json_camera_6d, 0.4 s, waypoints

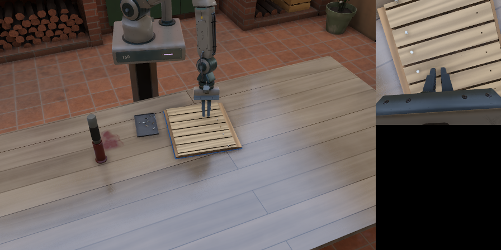R 81 -52 1629, 1 91 41, -100 1 -2, 10. Base. Camera 1097, 0 -75 -66
{"arm": {"position": [0.081, -0.052, 1.629], "rotation": [0.020, 0.412, -0.911, -1.000, 0.013, -0.016], "gripper": 0.010}, "base": [0.000, 0.000, 0.000]}

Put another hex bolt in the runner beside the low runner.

{"arm": {"position": [-0.024, -0.045, 1.610], "rotation": [-0.096, 0.787, -0.610, -0.995, -0.064, 0.074], "gripper": 0.010}, "base": [0.000, 0.000, 0.000]}
